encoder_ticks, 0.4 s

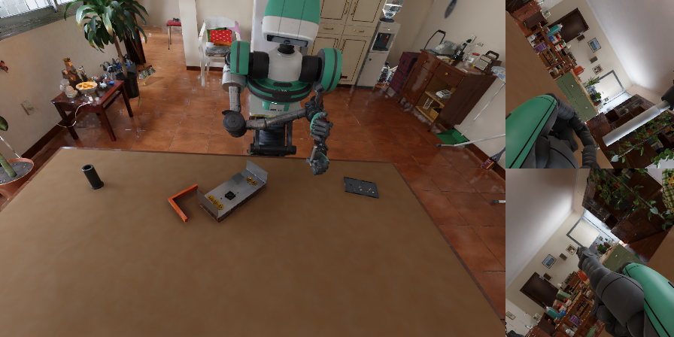R joints 60 3 -78 108 136 91 -21, 493 150 1100, 78 63 8, 62 -78 11, 0, tips 67 94 80, 22 37 69, 5 32 58, -11 30 55, -28 36 68. L joints -21 4 -4 119 132 -19 -35, 449 108 903, 53 -83 20, -83 -55 -7, 0, tips 17 -40 106, 19 -52 108, 6 -44 70, -10 -41 63, -22 -40 57. Torso joints 229. Base. Camera 1157 -175 1515, -74 5 -68, 1 100 7
2730,2082,1158,3280,3601,3086,1811,0,67,94,80,22,37,69,5,32,58,-11,30,55,-28,36,68,1810,2091,2002,3397,3546,1837,1646,0,17,-40,106,19,-52,108,6,-44,70,-10,-41,63,-22,-40,57,229,0,0,2048

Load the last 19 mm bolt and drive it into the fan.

2730,2082,1159,3282,3603,3087,1807,0,64,95,80,22,37,65,5,35,57,-11,32,52,-28,37,65,1805,2092,1997,3406,3545,1853,1652,0,18,-45,104,20,-47,105,6,-44,68,-10,-41,61,-21,-40,55,229,0,0,2048
